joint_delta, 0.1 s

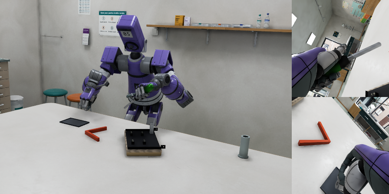R joints 71 16 -27 113 12 -105 24, 565 -119 840, 2 -10 -99, 100 7 1, 0, tips 18 41 105, 19 54 107, 6 44 68, -10 41 61. L joints 75 41 -18 100 45 -51 -24, 692 257 962, 69 13 -71, -61 64 -47, 0, tips 66 -95 79, 21 -31 72, 5 -28 61, -10 -25 54. Torso joints 312. Base. Camera 2004 725 1324, -92 -31 -23, -33 94 4

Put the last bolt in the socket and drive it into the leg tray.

R524515503482622537364500t501501499i500499499m500500500r500499499 L395499550570540541561500t499500501i501500494m500496498r499496497
